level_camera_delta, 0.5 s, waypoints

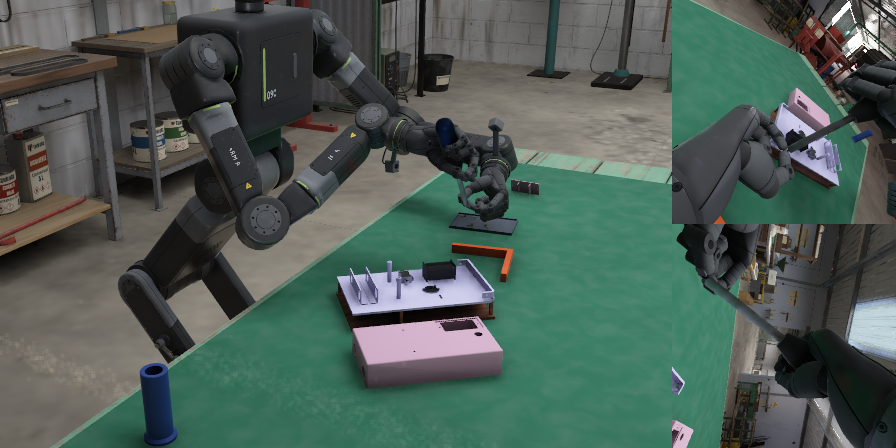R 238 480 1457, 34 40 -85, 93 -27 25, 0, tips 16 48 123, 23 59 124, 5 51 125, -10 37 75, -23 36 73. L 260 585 1564, -82 27 -51, -56 -17 81, 0, tips 17 -37 107, 19 -53 108, 7 -45 62, -10 -43 56, -22 -42 51. Base. Camera 719, 0 37 93, 100 1 0

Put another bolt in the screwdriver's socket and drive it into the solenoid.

R500501500500500500501t498505498i500498499m500498498r500503492l501503487 L500499499500500500503t500503500i499493500m499502511r500501508l501502508 B500500500
